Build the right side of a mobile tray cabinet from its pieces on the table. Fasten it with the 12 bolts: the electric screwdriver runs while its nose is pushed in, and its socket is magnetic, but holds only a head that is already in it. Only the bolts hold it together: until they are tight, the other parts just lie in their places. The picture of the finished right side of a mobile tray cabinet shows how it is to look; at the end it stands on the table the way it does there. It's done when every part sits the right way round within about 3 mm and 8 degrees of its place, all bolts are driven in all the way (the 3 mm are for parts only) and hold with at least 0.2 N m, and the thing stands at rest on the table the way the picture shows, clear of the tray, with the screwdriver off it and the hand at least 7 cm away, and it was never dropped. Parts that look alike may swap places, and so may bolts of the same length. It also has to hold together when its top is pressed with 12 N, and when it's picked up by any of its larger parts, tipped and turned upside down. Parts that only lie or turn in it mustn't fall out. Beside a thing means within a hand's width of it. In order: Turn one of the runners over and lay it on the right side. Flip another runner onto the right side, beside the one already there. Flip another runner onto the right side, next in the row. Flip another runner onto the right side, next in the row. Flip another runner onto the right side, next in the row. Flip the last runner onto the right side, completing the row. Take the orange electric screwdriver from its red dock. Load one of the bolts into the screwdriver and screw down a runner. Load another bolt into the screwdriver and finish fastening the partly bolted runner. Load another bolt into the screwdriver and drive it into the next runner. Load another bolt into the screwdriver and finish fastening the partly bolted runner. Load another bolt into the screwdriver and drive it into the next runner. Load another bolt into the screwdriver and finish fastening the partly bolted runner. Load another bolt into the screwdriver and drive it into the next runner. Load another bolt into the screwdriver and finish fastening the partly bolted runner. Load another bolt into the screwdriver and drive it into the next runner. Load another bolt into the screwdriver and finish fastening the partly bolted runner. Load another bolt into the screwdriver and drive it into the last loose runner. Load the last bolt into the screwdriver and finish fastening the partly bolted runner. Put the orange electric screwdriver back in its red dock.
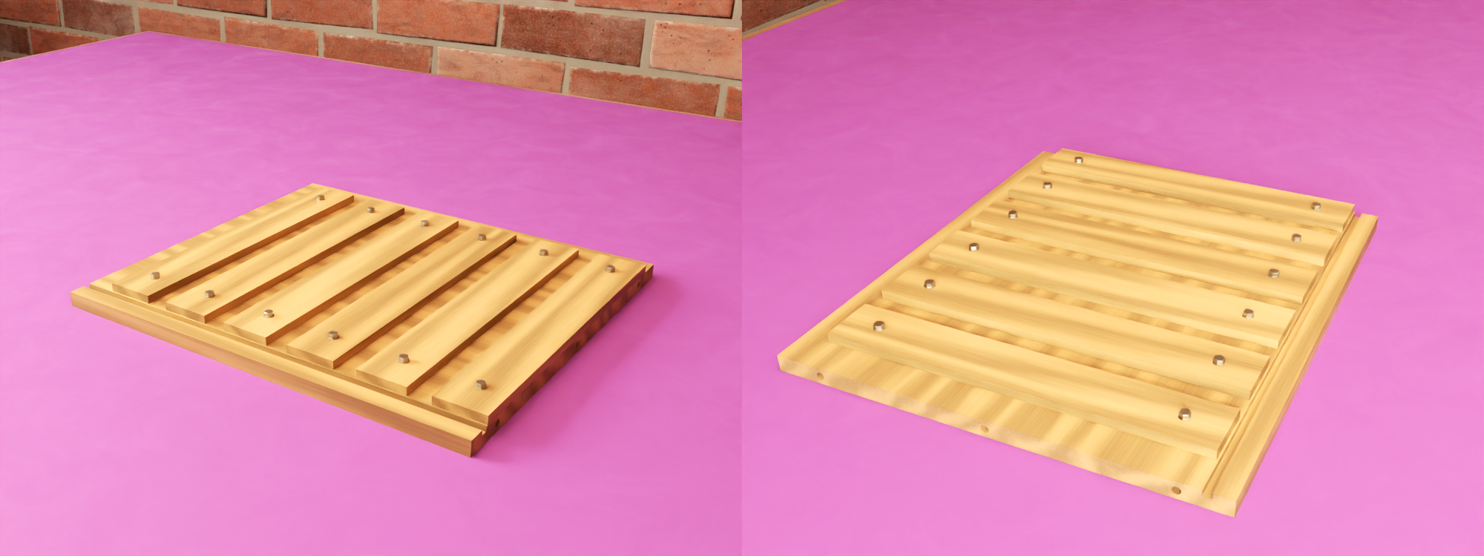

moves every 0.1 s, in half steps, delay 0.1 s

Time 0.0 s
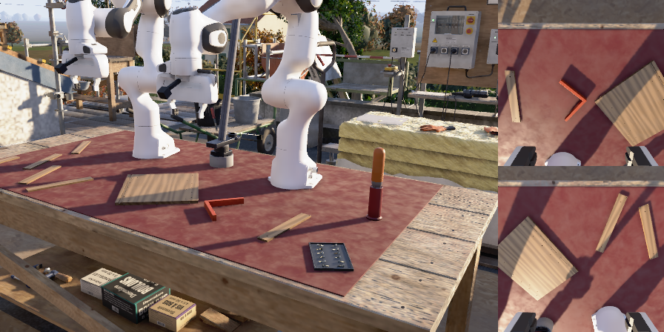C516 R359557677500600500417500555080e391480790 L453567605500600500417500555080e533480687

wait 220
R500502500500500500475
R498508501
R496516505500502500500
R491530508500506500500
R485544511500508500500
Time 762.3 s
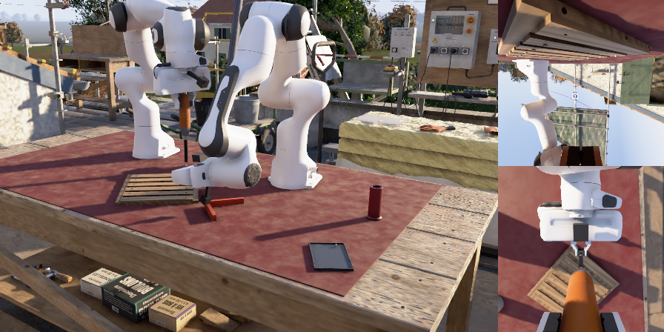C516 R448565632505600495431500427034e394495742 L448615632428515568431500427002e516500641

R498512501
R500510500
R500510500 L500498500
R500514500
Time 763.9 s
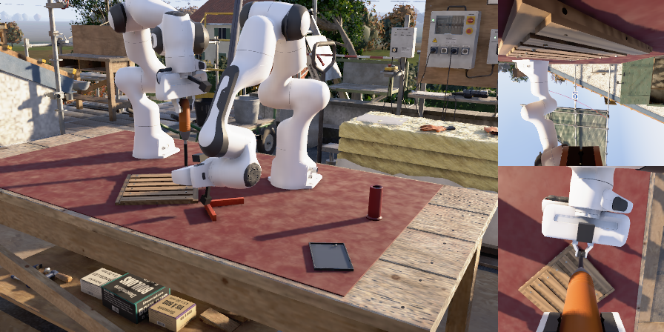C516 R448568632506600496442500419034e393496741 L448615632428515568431500428002e516500641

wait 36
L500500500500500500514
L500500500500500500507
hold
hold
L500498500
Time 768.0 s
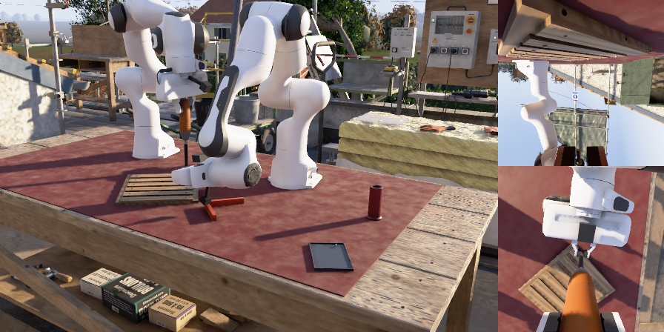C516 R448568632506600496442501419034e393496741 L448615632428515568431500428010e516500641

hold
R502498499
R502490499 L503498496
R500480500 L506498494
R500476500 L514498488
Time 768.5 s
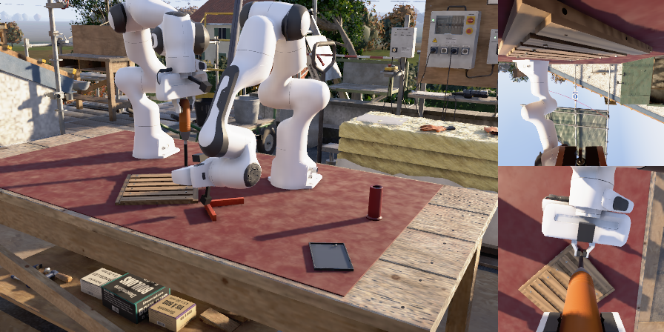C516 R448568632506600496442500419034e393496741 L448615632428515568431500428008e516500641

R497484499 L520498482500502500500
R491496500 L531500473496508497500
R479500500500502500500 L541502468493514495508
R464506502500504500500 L549502461491520491500
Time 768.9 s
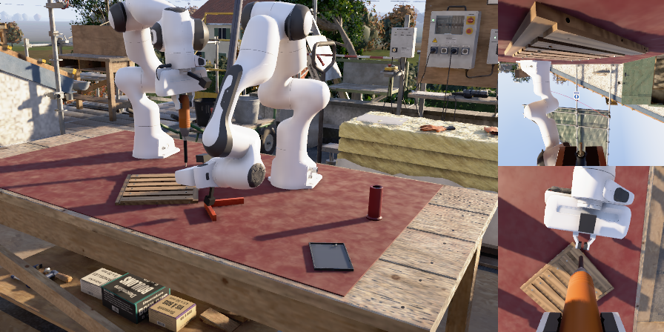C516 R447565632506600496442500419034e393495742 L452614629430517570429500429008e518500641

R453510501500504500500 L555504460488528491500
R436520501500506500500 L564510455482538489500
R424526504500506500500 L573514450477544488500
R414534502500508500500 L578516447473550488500
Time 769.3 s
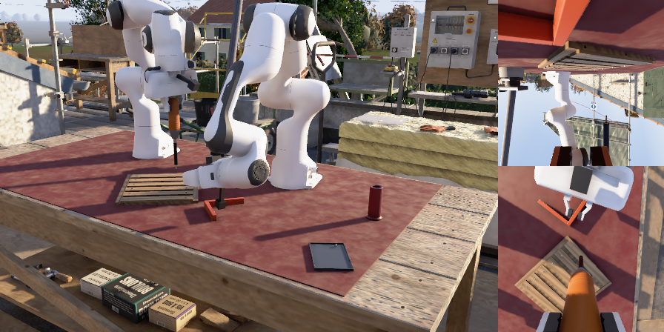C516 R438568633506600496439500420034e391493745 L464615620446528580417499445016e519501639

R412534503500508500500 L580514446470554487500
R406540504501508502500 L580516446469556490500
R405538503501508502500 L579516444468556493500
R417540503500508500500 L581518443468556495500
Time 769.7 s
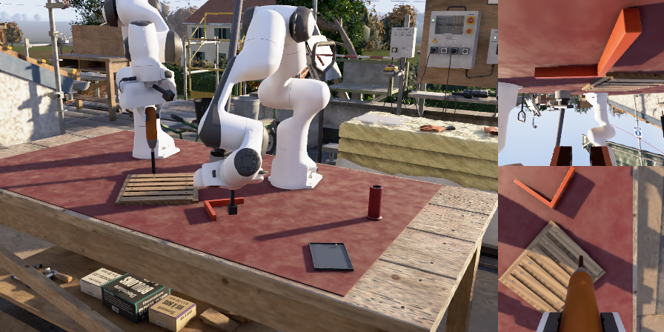C516 R419576633506600495435500424034e386492748 L481618608481549585402498479016e518502637

R433538503500506500500 L581516443467554498500
R449536503500504500500 L577514445467554502500
R462532501 L574514447469552506500
R477526499500502500500 L573516445470552508500
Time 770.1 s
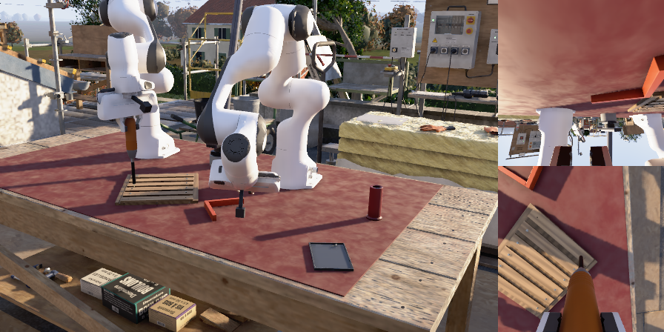C516 R404584634506600495432500427034e383492747 L498622596513567573402498519016e518501639

R488520500 L575516442469554510500
R496512500 L575516442469554515500
R498508501 L577514441471554518500
L576516444473554522500
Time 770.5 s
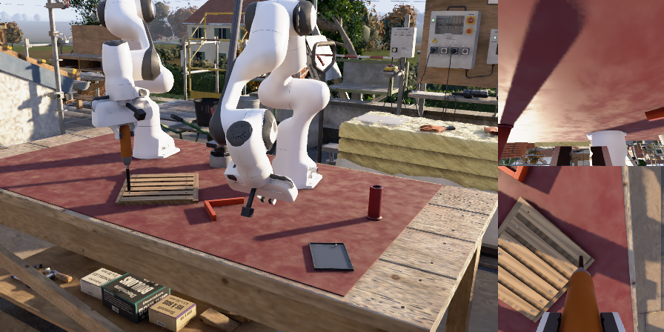C516 R400589634506600495431500428034e381493746 L514625584530582548416498555016e521498642

L576514444474554524500
R500498500 L576514444477554524500
L573514443481554527500
L572516444484554529500
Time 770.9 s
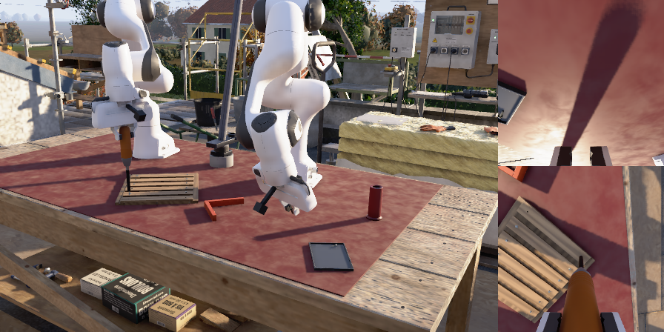C516 R400590634506600495431500427034e381493746 L530628572529593521444498583016e528495643

L572516444485552531500
L567518448488548527500
L561522454491542525500
L548524464494534522500
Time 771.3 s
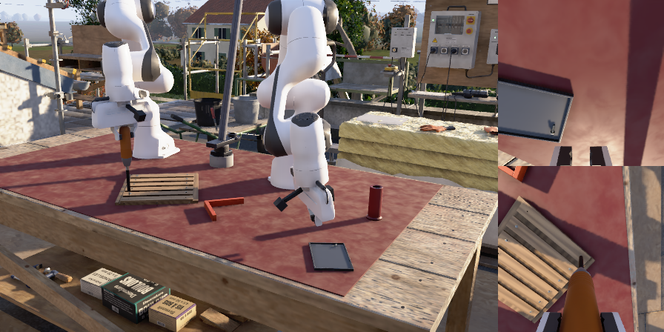C516 R400590634506600495431500428034e381493746 L545631560513599504480498598016e538498639

L538524474494524517500
L522520483495516512500
L515520489498510508500
L505516493
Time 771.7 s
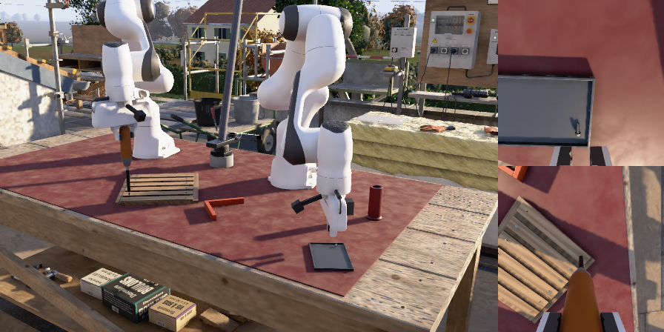C516 R400590634506600495431500427034e381493746 L553636554501600500500500600016e547502635

L503512498
L499506498
L500502500
hold
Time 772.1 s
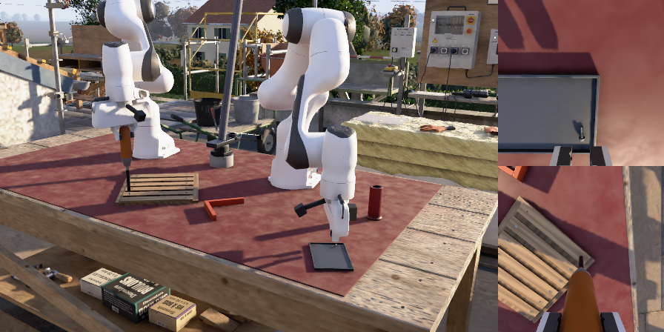C516 R400590634506600495431500427034e381493746 L554639554500600499502501600016e549504633

hold
hold
hold
hold
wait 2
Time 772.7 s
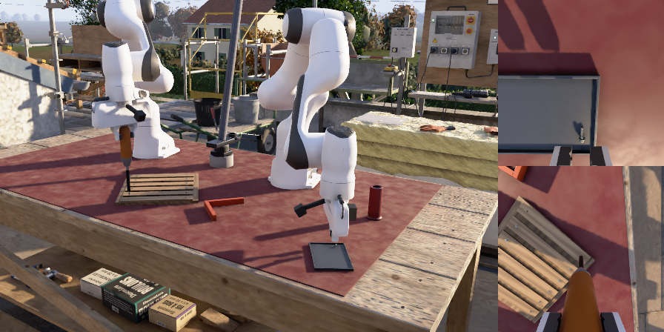C516 R400590634506600495431500428034e381493746 L554639554500600499502501600016e549504633

hold
hold
hold
hold
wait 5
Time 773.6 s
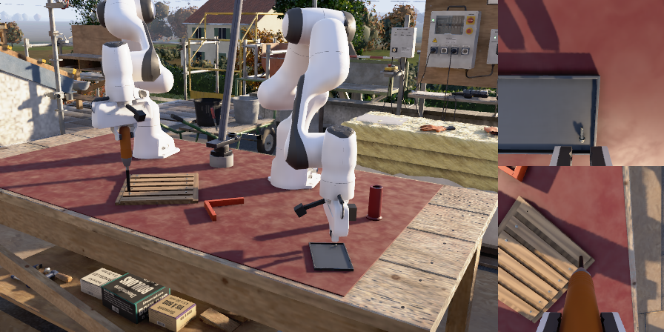C516 R400590634506600495431500427034e381493746 L554639554500600499502501600016e549504633

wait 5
R500500500 L500506500
R498500501 L500512500
R497504504 L500518500
R496506505 L501520497
R496508505 L501518497
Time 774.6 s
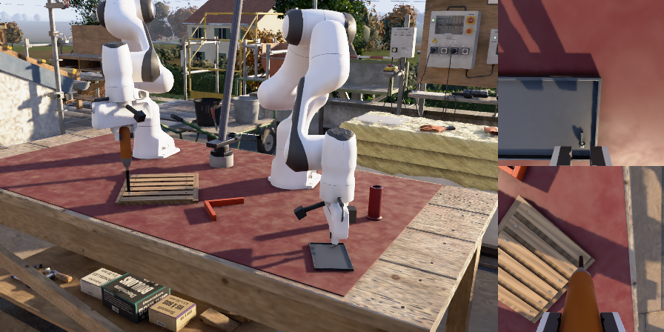C516 R400591634506600495431500427034e381493746 L554641554500600499502501600016e549505632

R495506503 L501512497
R497506502 L499504494
R498508501 L499502494
R500508500 L500500491
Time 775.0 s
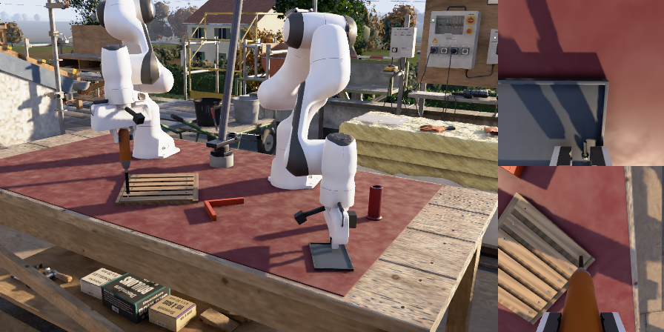C516 R399592635506600495431500428034e381493746 L554643553500600499502501600016e550507630

R500506500 L500500491
R500502500 L496500497
R500500500 L492498502
L491500505
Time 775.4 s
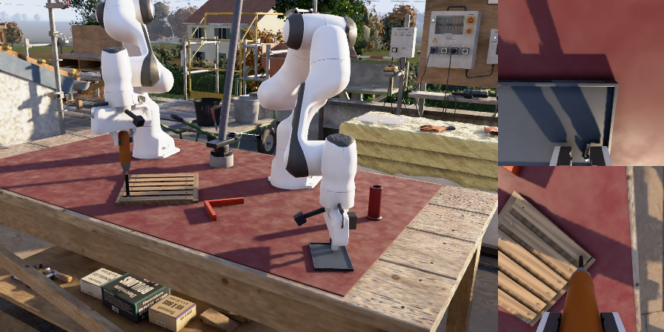C516 R399594635506600495431500427034e381494745 L554644551500600499502501600016e549508630

L495502503
L499506503
hold
hold
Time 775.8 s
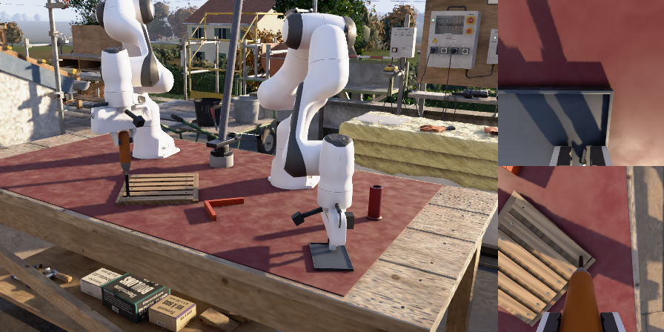C516 R399594635506600495431500427034e381494745 L553644552500600499502501600016e549508630

L500500500
R500498500
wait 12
R500500500
R500506500
R500510500
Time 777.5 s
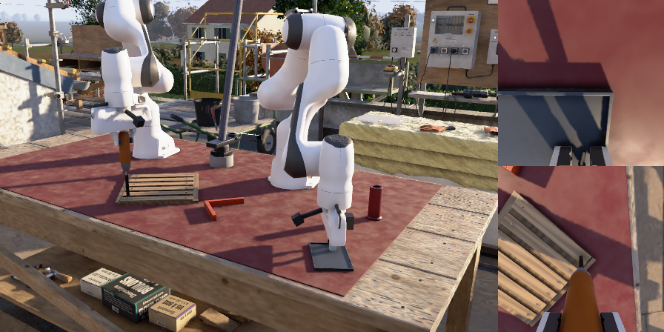C516 R399595635506600495431500427034e381494745 L553644552500600499502501600016e549508629

R500510500
R500510500
R500512500
hold
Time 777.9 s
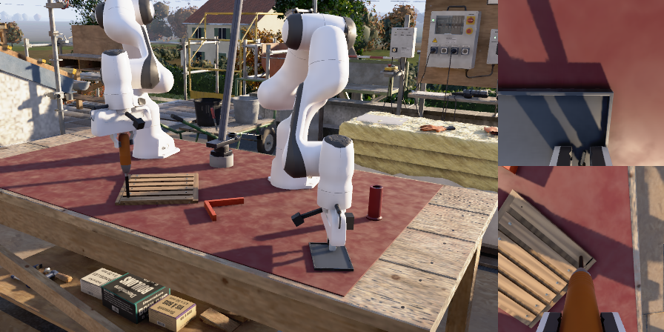C516 R399596635506600495431501427034e380494744 L553644552500600499502501600016e549508629

R500510500
hold
hold
R499510503
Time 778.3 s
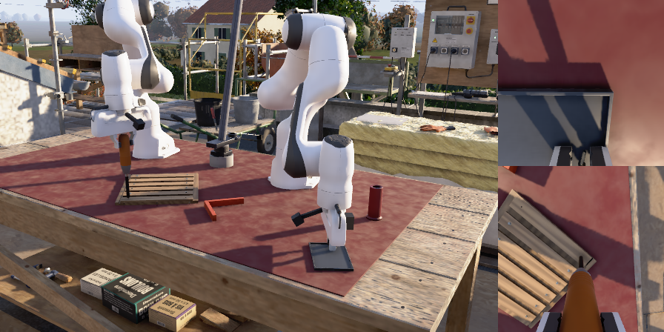C516 R399597635506600496431501427034e380495744 L553644552500600499502501600016e549508629

hold
hold
R500510500
hold
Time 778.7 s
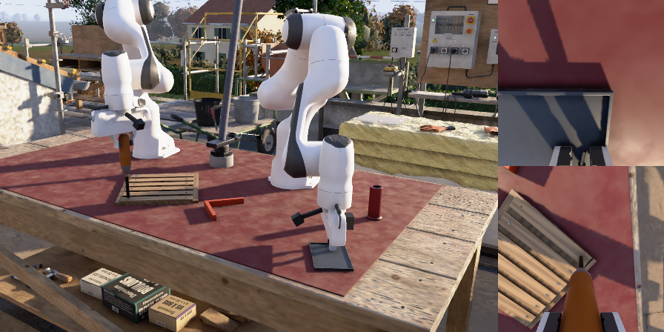C516 R399597635506600495431501427034e380494744 L553644552500600499502501600016e549508629

R500512500
hold
hold
hold
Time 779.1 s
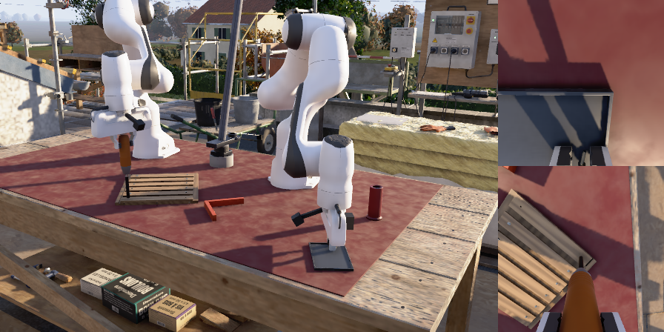C516 R399597635506600496431501427034e380495743 L553644552500600499502501600016e549508629

hold
R499510503
R499512503
hold
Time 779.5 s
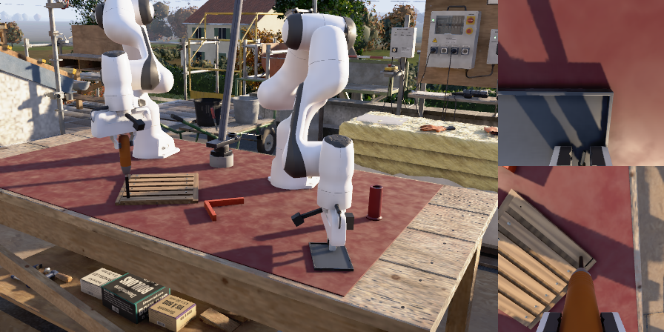C516 R399597635506600495431501427034e380495743 L553644552500600499502501600016e549508629

hold
R500510500
hold
hold
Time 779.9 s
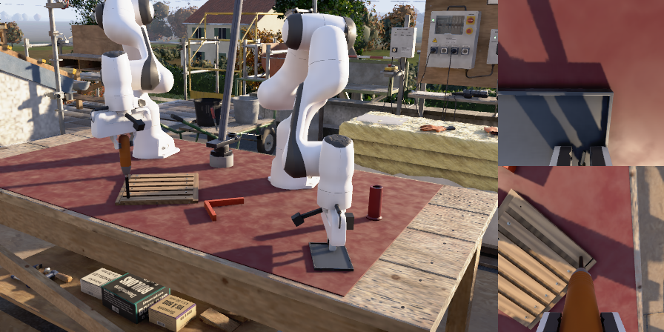C516 R399597635506600496431501427034e380495743 L553644552500600499502501600016e549508629

R499512503
hold
hold
R500510500
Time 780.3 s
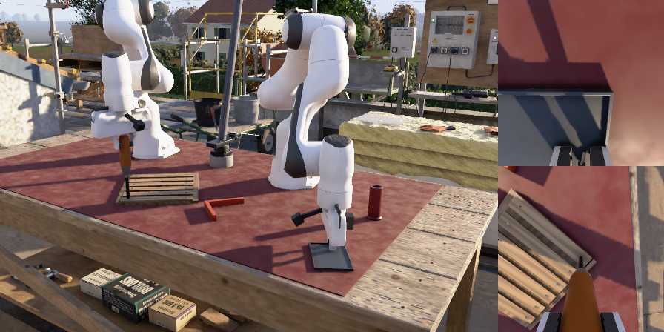C516 R399597635506600495431501427034e380495743 L553644552500600499502501600016e549508629

hold
hold
R499512503
hold
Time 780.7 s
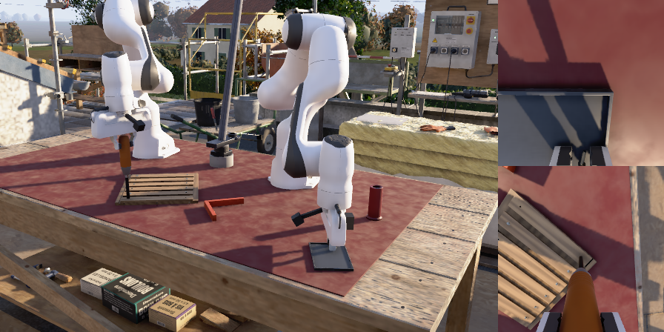C516 R399598635506600496431501427034e380495743 L553644552500600499502501600016e549508629

hold
hold
hold
hold
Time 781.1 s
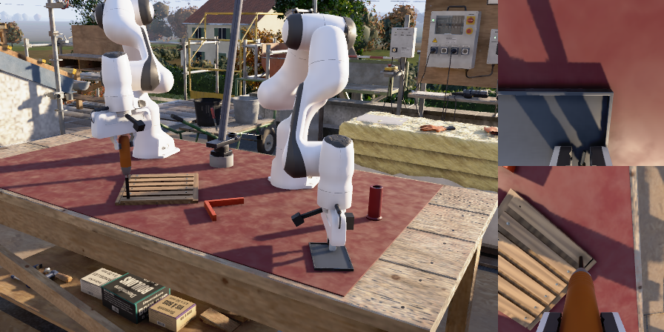C516 R399598635506600495431501427034e380495743 L553644552500600499502501600016e549508629

R500512500
hold
hold
hold
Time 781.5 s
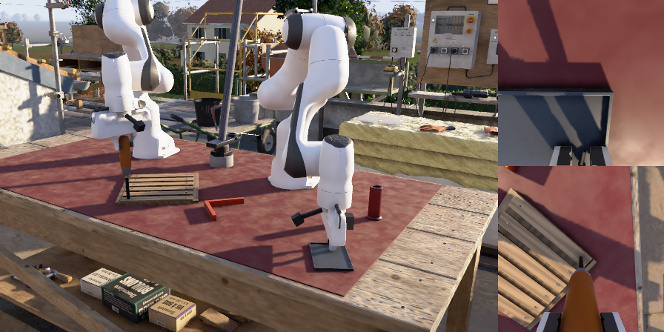C516 R399598635506600496432501427034e380495743 L553644552500600499502501600016e549508629

hold
hold
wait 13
R499506503498496501500
R499500503498492501500 L500502500500500500484
